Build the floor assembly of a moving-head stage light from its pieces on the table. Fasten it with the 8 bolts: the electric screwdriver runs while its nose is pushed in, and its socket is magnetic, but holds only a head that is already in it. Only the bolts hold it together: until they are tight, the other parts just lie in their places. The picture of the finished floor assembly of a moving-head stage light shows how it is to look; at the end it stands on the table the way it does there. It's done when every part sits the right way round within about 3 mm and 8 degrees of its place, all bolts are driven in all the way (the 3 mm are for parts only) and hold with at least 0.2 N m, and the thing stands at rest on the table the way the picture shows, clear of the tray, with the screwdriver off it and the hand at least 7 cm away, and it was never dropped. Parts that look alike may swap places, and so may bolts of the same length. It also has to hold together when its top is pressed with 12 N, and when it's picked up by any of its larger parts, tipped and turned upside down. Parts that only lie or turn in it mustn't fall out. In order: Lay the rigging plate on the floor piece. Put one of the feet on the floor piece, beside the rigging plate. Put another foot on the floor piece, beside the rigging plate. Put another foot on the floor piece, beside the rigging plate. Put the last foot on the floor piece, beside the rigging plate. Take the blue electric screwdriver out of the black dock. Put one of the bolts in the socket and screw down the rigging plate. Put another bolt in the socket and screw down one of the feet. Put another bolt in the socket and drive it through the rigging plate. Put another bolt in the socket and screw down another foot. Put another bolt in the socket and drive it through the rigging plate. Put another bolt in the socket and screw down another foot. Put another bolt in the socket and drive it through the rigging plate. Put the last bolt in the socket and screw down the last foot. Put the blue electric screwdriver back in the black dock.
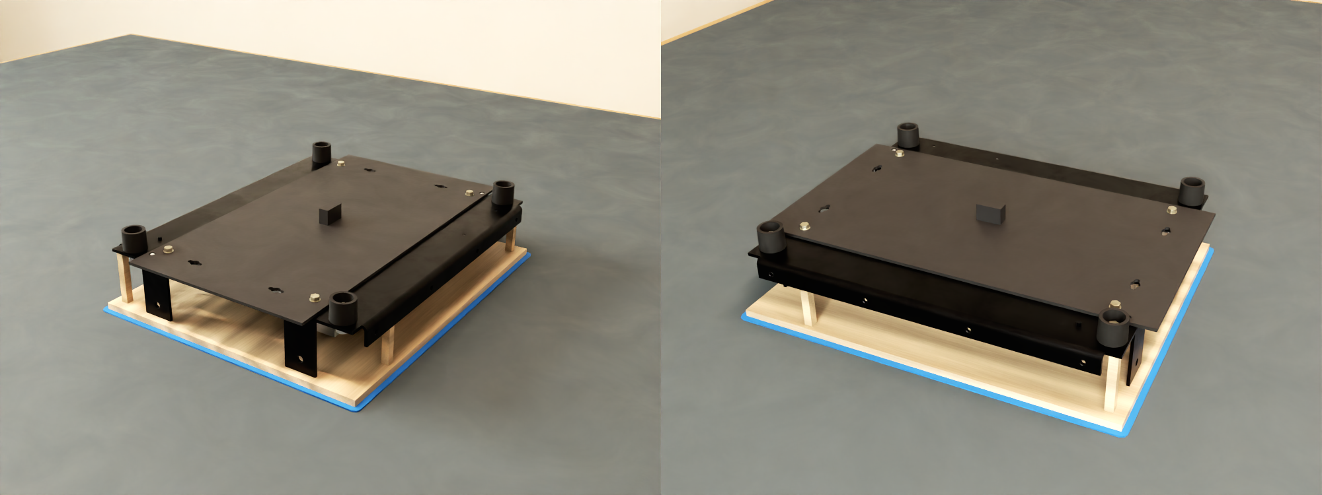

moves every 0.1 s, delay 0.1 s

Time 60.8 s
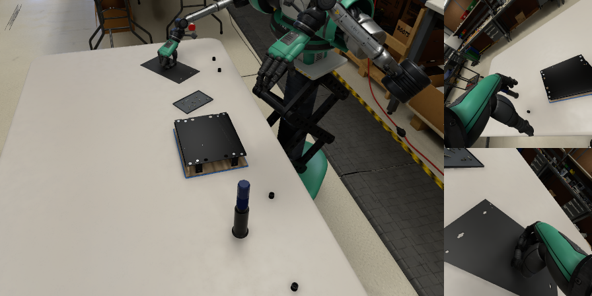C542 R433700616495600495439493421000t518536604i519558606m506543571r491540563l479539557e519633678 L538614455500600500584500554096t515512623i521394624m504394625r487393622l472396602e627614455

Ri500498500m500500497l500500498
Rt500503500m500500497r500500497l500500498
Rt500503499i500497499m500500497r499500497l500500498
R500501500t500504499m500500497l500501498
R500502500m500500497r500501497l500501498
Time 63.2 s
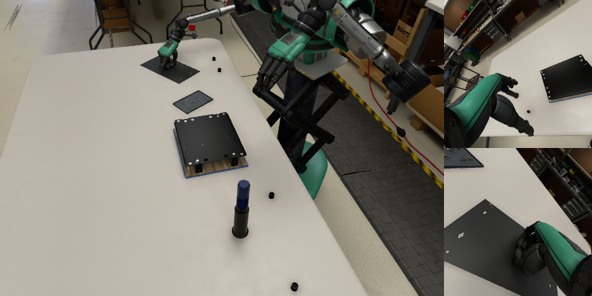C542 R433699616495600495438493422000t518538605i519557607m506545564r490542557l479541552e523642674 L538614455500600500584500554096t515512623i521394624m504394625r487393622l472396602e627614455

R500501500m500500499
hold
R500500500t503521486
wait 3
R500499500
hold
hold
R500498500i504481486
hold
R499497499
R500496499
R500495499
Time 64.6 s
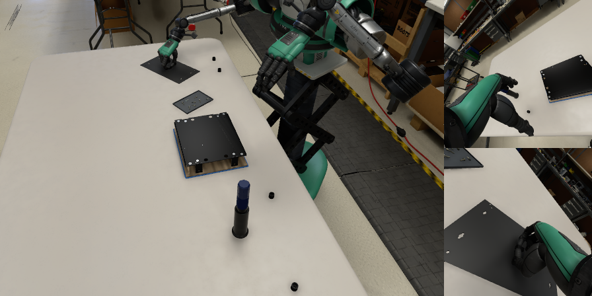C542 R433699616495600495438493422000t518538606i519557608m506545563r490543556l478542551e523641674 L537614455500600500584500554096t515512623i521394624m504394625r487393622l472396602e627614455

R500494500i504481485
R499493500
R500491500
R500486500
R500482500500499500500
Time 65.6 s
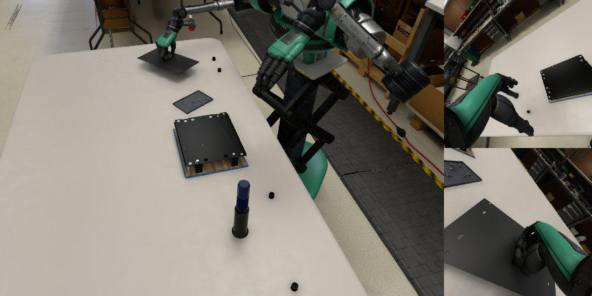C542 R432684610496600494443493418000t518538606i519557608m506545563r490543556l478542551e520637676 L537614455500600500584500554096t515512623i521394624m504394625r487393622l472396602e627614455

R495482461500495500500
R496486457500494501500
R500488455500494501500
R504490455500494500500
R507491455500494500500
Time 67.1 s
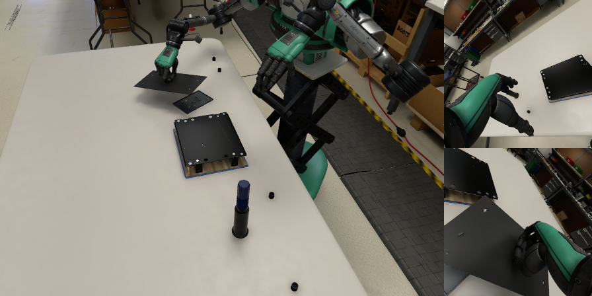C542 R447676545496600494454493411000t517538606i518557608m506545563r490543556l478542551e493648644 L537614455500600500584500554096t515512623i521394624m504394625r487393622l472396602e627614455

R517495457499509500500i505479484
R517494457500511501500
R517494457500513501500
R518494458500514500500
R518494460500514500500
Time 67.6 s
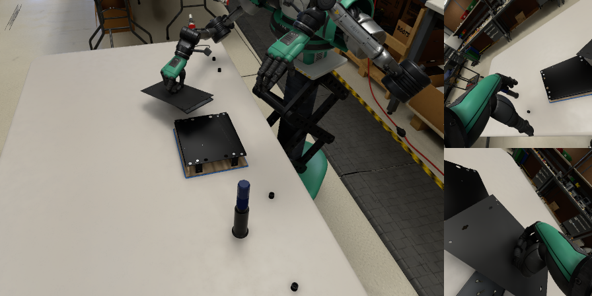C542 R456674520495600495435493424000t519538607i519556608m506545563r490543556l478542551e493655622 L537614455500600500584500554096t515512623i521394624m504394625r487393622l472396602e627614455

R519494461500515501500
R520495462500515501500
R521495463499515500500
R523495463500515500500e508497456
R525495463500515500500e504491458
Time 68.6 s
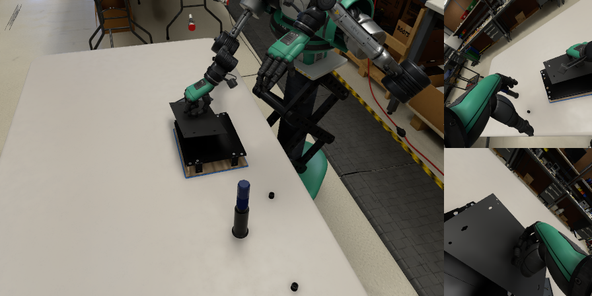C542 R481673483492600498406492466000t519538607i519556608m506545563r490543556l478542551e502650578 L538614455500600500584500554096t515512623i521394624m504394625r487393622l472396602e627614454

R520501478500508500500i505479483e504480475
R516503483500506500500e504484480
R512505487500504500500e502487486
R508506492499503500500e500490491
R505505496
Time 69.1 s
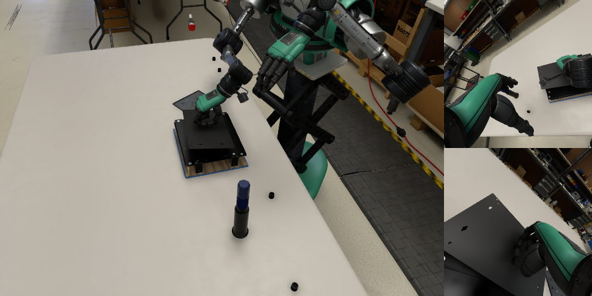C542 R487677476492600498404492475000t519538607i519556608m506545563r490543556l478542551e504642568 L538614455500600500584500554096t515512623i521394624m504394625r487393622l472396602e627614455

R502504500e497497500
R500501501t502523483
R499498501
hold
hold
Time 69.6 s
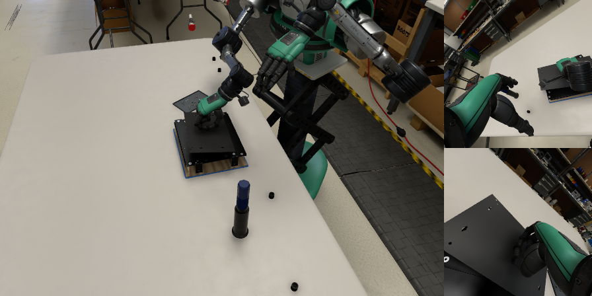C542 R487678476492600498404492475000t519538607i519556609m506545563r490543556l478542551e503641568 L537614455500600500584500554096t515512623i521394624m504394625r487393622l472396602e627614455

hold
hold
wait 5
Rt501522483
hold
hold
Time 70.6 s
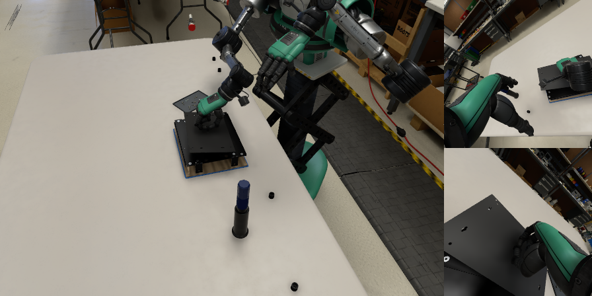C542 R487678476492600498404492475000t519538607i519556609m506545563r490543556l478542551e503641568 L538614455500600500584500554096t515512623i521394624m504394625r487393622l472396602e627614455

hold
hold
hold
hold
hold
hold
hold
hold
hold
hold
hold
hold
hold
Ri505479482
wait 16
Rt501522484
hold
hold
hold
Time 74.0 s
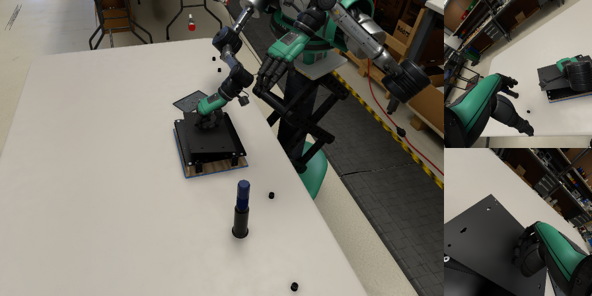C542 R487678476492600498404492475000t519538607i519556609m506545563r490543556l478542551e503641568 L538614455500600500584500554096t515512623i521394624m504394625r487393622l472396602e627614455

hold
hold
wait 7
Rt500522483
hold
hold
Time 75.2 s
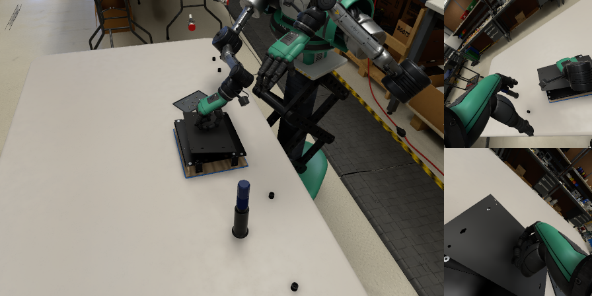C542 R487678476492600498404492475000t519538607i519556609m506545563r490543556l478542551e503641568 L538614455500600500584500554096t515512623i521394624m504394625r487393622l472396602e627614455

hold
Ri505478482
hold
hold
Ri505478481
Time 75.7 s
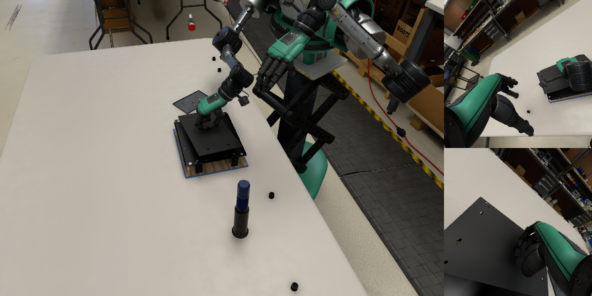C542 R487678476492600498404492474000t517539607i519557609m506545563r490543556l478542551e503641568 L538614455500600500584500554096t515512623i521394624m504394625r487393622l472396602e627614455

Rt502521484
hold
hold
hold
hold
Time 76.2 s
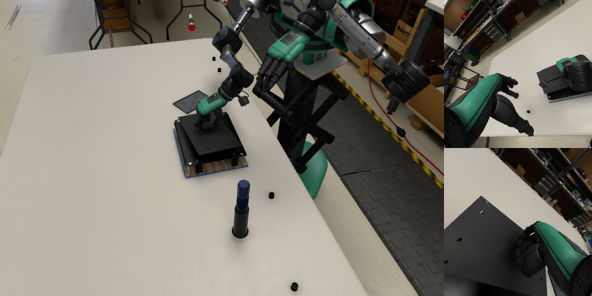C542 R487678476492600498404492475000t517539607i519557609m506545563r490543556l478542551e503641568 L538614455500600500584500554096t515512623i521394624m504394625r487393622l472396602e627614455

Rt503521484
hold
hold
hold
hold
hold
hold
hold
hold
hold
hold
hold
hold
hold
hold
Ri505478480
hold
hold
Rt503521485
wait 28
Rt504521485
hold
hold
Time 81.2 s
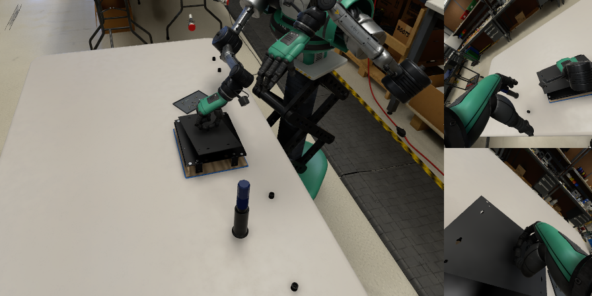C542 R487678476492600498404492474000t517539607i519556609m506545563r490543556l478542551e503641568 L538614455500600500584500554096t515512623i521394624m504394625r487393622l472396602e627614455

hold
hold
hold
hold
hold
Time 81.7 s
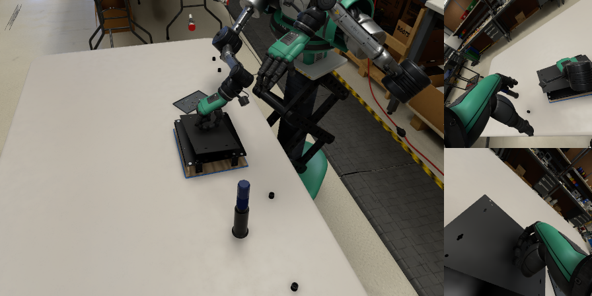C542 R487678476492600498404492475000t518538607i519556609m506545563r490543556l478542551e503641568 L538614455500600500584500554096t515512623i521394624m504394625r487393622l472396602e627614455

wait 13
Re497496499
R501497500500501500500
R501497500500502500500e496493497
R501497501500503500500
R500497501500503500500e497493497
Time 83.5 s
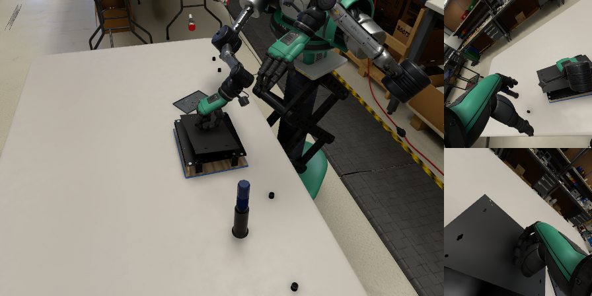C542 R487678476492600498403492477000t518538607i519556609m506545563r490543556l478542551e502639567 L538614455500600500584500554096t515512623i521394624m504394625r487393622l472396602e627614454

R501497500500503500500
R502497500500503500500e499492496
R502498501500503500500
R501497501500503500500e497492497
hold
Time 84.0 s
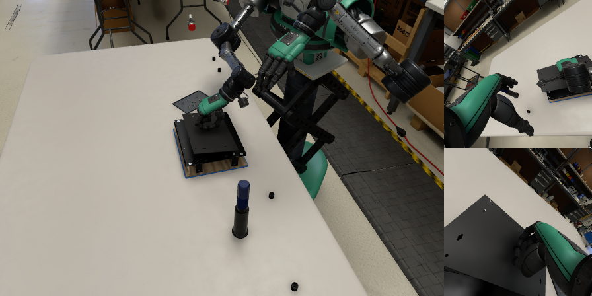C542 R488678476492600499402492482000t518538607i519556609m506545563r490543556l478542551e502636566 L538614455500600500584500554096t515512623i521394624m504394625r487393622l472396602e627614455

R500497500e497493497
R501498500500501500500
R500497500
hold
hold
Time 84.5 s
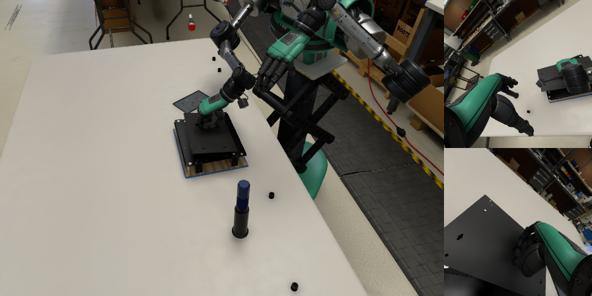C542 R488678476492600499402492484000t518538607i519556609m506545563r490543556l478542551e501635565 L538614455500600500584500554096t515512623i521394624m504394625r487393622l472396602e627614455

hold
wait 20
Rt504522486
hold
hold
hold
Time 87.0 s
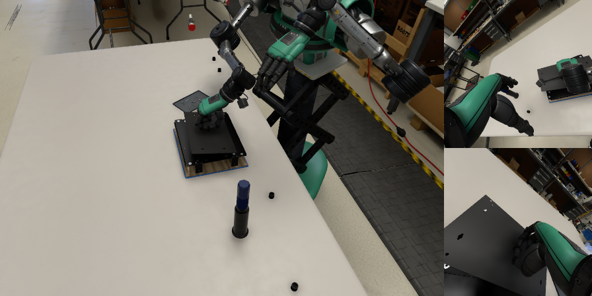C542 R488678476492600499402492483000t518538608i519556609m506545563r490543556l478542551e501635565 L538614455500600500584500554096t515512623i521394624m504394625r487393622l472396602e627614455

Rt503522484
hold
Rt503523482i505481483
Rt503524481
hold
Ri505482485
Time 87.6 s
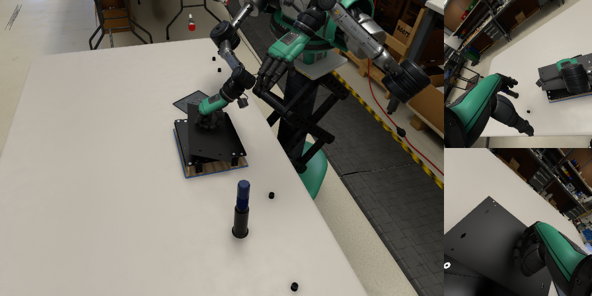C542 R488678476493600499402492484000t519537609i519554607m506545563r490543556l478542551e501635565 L538614455500600500584500554096t515512623i521394624m504394625r487393622l472396602e627614455

hold
hold
hold
Rt503524480
hold
hold
Ri504482486
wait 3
Rt503524479
hold
Ri504482487
Rt503525479
hold
hold
Rt503525478
hold
hold
Ri504483488
hold
hold
R501498501e497496500
R501499501500499501500t503525477
R500500501e495494500
R500500501500499500500
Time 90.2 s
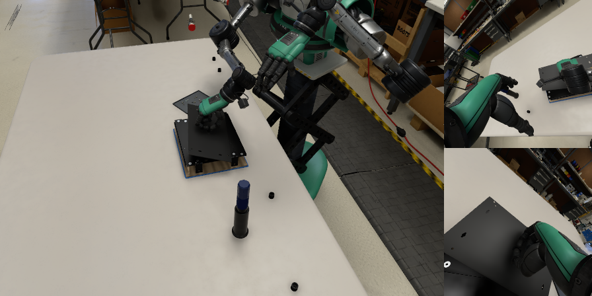C542 R488679476492600499402492483000t519538609i519554607m506545563r490543556l478542551e500633566 L538614455500600500584500554096t515512623i521394624m504394625r487393622l472396602e627614455

R500500501500499500500e495494500
R500501501
R500501500500499500500e496494500
R501501500500498500500
R500500500i504482488e496494500
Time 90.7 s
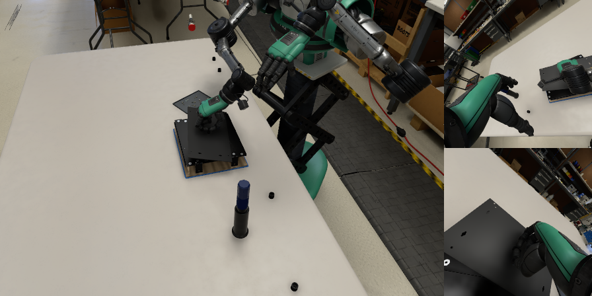C542 R488681476492600499402492480000t519538609i519555608m506545563r490543556l478542551e498631566 L538614455500600500584500554096t515512623i521394624m504394625r487393622l472396602e627614455

R500501501500499500500
R500501501500499500500e496494500
R501501501500498500500t502525476
R500500500e497495500
R500501500
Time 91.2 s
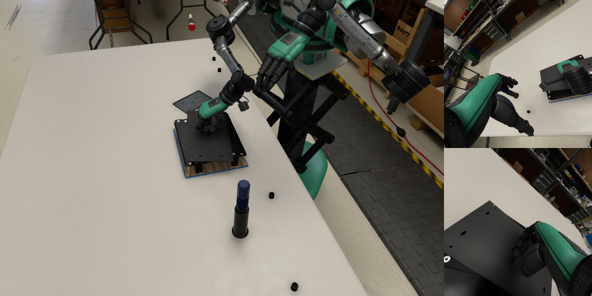C542 R488682476492600499403492478000t519538609i519555608m506545563r490543556l478542551e497629566 L538614455500600500584500554096t515512623i521394624m504394625r487393622l472396602e627614454

R501501500500499500500
R501502500500498500500
R500501501i504481486
R500501501500499500500i505480485
R500502501500499500500t502524478
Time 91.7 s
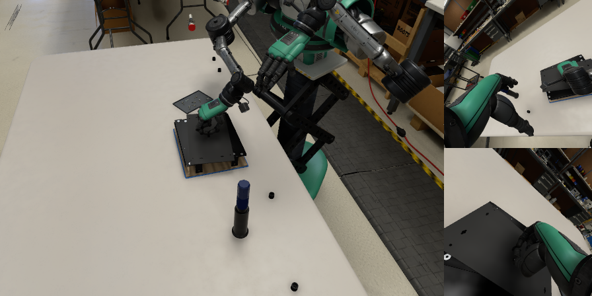C542 R488683476492600499403492476000t519539608i519556609m506545563r490543556l478542551e496630566 L538614455500600500584500554096t515512623i521394624m504394625r487393622l472396602e627614454

hold
R501502500
hold
R500502500
R499502501
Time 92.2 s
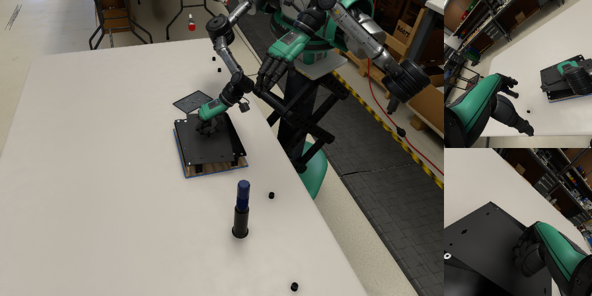C542 R488683476492600499403492476000t519539608i518556609m506545563r490543556l478542551e496630566 L538614455500600500584500554096t515512623i521394624m504394625r487393622l472396602e627614454

hold
R500502500
R501502500
hold
hold
hold
hold
Rt502523479
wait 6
Ri505480485
hold
hold
hold
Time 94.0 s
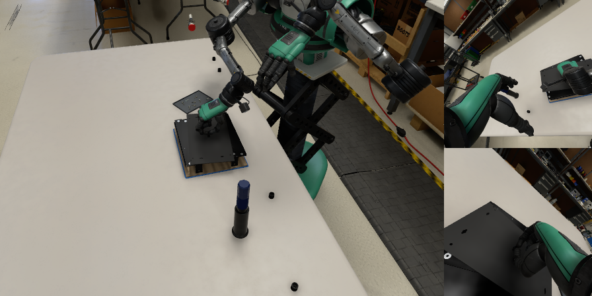C542 R488684476492600499403492476000t519539607i518556609m506545563r490543556l478542551e496630566 L538614455500600500584500554096t515512623i521394624m504394625r487393622l472396602e627614454

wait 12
Ri505480484
hold
hold
hold
hold
hold
Rt501523480
hold
hold
hold
hold
hold
hold
hold
hold
hold
Ri505479484
hold
hold
hold
hold
hold
hold
hold
hold
hold
hold
hold
R500503501t500514490i503487492
Rt500501499i500498499
Rt500499500i500501500
Rt500498500i500502500
Rt500497500i500503500
Rt500497500i499503500
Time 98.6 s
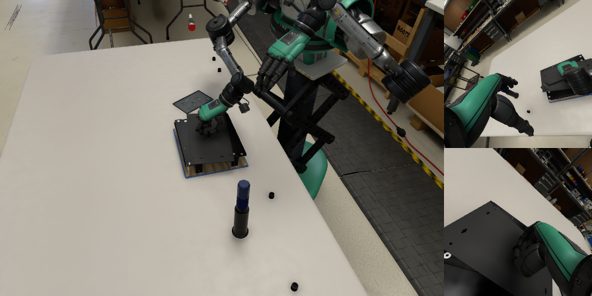C542 R488684476492600499403492476001t519536607i518559609m506545563r490543556l478542551e496630566 L538614455500600500584500554096t515512623i521394624m504394625r487393622l472396602e627614454

R500500500t500493500i499507500m500499504r500499502l500499501
Rt499495500i499504500m500499506r500498506l501498505
Ri500502499m500500507r500499504l500499503
Rm500500506r500498506l501498505
R500499500m500500505r500499505l500499504
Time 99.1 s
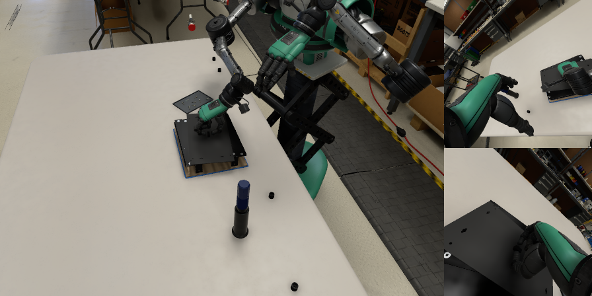C542 R488685476492600499403492476007t518531607i518563608m506544571r490541562l479540556e496630566 L538614455500600500584500554096t515512623i521394624m504394625r487393622l472396602e627614454

R501497500m500500502
R501492500m500500502
R500486500m500500502r500500501l500500501
R499481500
R500481500
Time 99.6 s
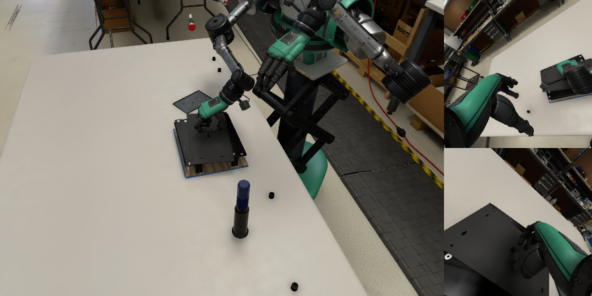C542 R488679476492600499403492476007t518531607i518563608m507544574r490540566l478539559e496628566 L538614455500600500584500554096t515512623i521394624m504394625r487393622l472396602e627614454

R500486501
R500493501
hold
hold
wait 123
R500500500500501500500e500495499 L499501497
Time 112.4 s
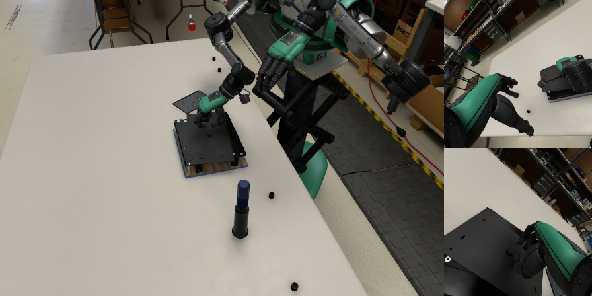C542 R488676476492600499403492476007t518531607i518563608m507544574r490540566l478539559e495627566 L538614455500600500584500554096t515512623i521394624m504394625r487393622l472396602e627614454

R499500500500503500500 L499503491
R499503500500506500500e502492494 L498508481500499500500
R501507500500509500500 L498513471500498500500
R501509499500508500500 L502520464500497500500
R500509500 L510526460
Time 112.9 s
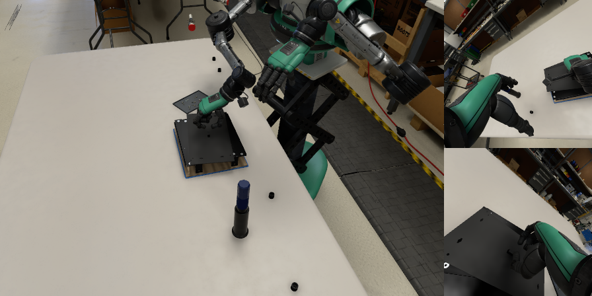C542 R488679476492600500401492487007t518531607i518563608m507544574r490540566l478539559e497625563 L538621442500600500582500557096t515512623i521394624m504394625r487393622l472396602e629617456

R500506500 L520532463500497500500
L528535468499496500500
L535535476499496500500
R500500501 L541534484499497500500
L542528495499497499500
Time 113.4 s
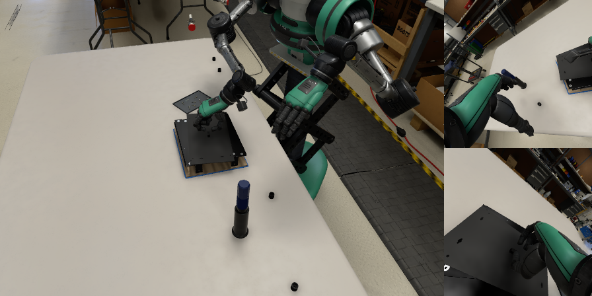C542 R488680476492600500401492487007t518531607i518563608m507544574r490540566l478539559e498626563 L555638429499600500579501561096t515512623i521394624m504394625r487393622l472396602e634640468

L539522504500497499500
L530514509500498499500
L521509508
L512505506
hold
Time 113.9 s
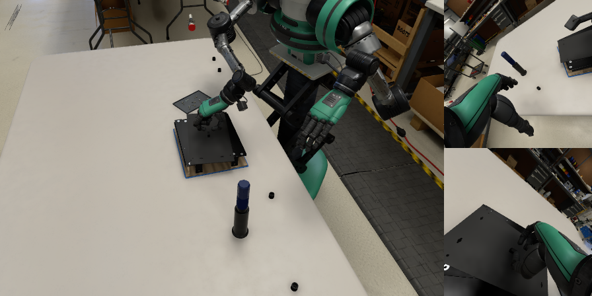C542 R488680476492600499401492487007t518531607i518563608m507544574r490540566l478539559e498626563 L567644432500600500578500563096t515512623i521394624m504394625r487393622l472396602e639650481

hold
hold
hold
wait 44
R500501500
R499504500
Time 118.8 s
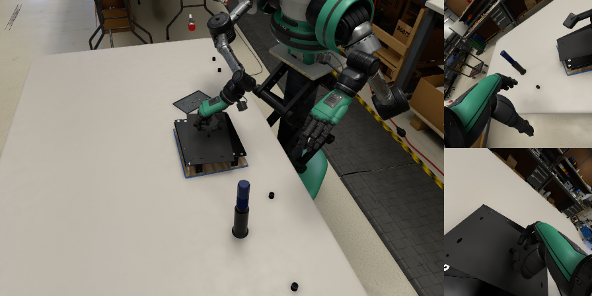C542 R488680476492600499401492487007t518531607i518563608m507544574r490540566l478539559e498626563 L567644432500600500578500563096t515512623i521394624m504394625r487393622l472396602e639650481

R499508500
R500512500
R501514501
R501511501
R500506501
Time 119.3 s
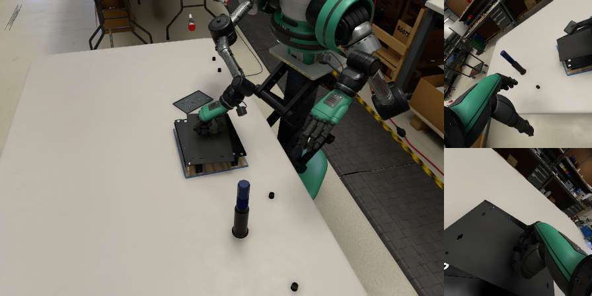C542 R488686476492600500401492487007t518531607i518563608m507544574r490540566l478539559e499629563 L567644432500600500578500563096t515512623i521394624m504394625r487393622l472396602e639650481

R500502500
R500501500t500501500
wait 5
R500502500
R500503500
hold
R499503500t500502500i500497500
Rt500501500i500499499
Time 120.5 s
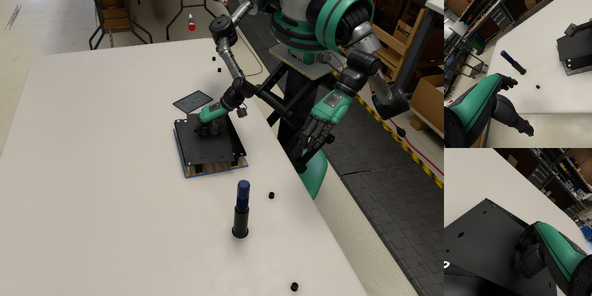C542 R488687476492600499401492487004t517533605i518561607m507544574r490540566l478539559e499629563 L567644432500600500578500563096t515512623i521394624m504394625r487393622l472396602e639650481

Rt501503499i501496498m500500498r500500498l501500499
Rt501505499i501495498m500500497r500500497l501500497
Rm500500497
Rm500500497r500500497
R500502501t500502500i500498499m500500497r500500497l500500498
Rt500502500i500497499m500500497l501501498
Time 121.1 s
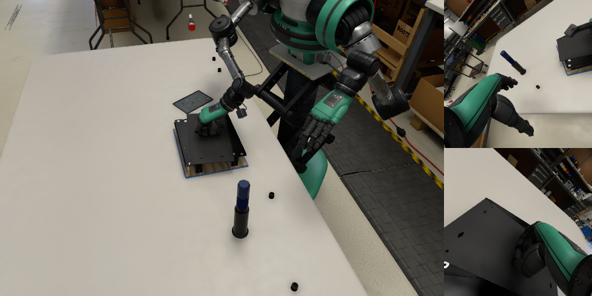C542 R488687476492600499401492487000t518537604i519558606m507544569r490540561l479539555e499629563 L567644432500600500578500563096t515512623i521394624m504394625r487393622l472396602e639650481

R500503500t500502500m500500497r500500497l501501498
Rm500500497l500501498
R499504501t500503500m500500497r500501497l500500498
Rm500500497l500500498
Rm500500497r500501498l500501498
Rm500501498r500501498
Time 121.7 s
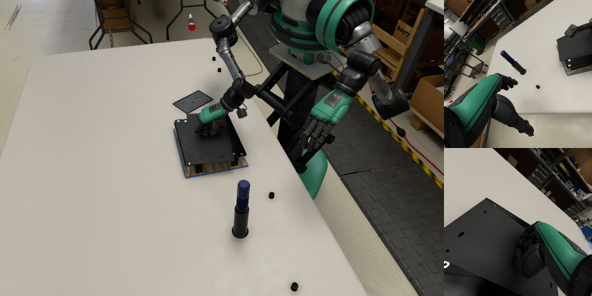C542 R488687476492600499401492487000t518538604i519557606m507544564r490541557l479541552e499629563 L567644432500600500578500563096t515512623i521394624m504394625r487393622l472396602e639650481

hold
Rm500501499r500501499
Ri500496499r500502499
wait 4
Re528546508
hold
R498505504t501505498i501494497m500500501r499499501
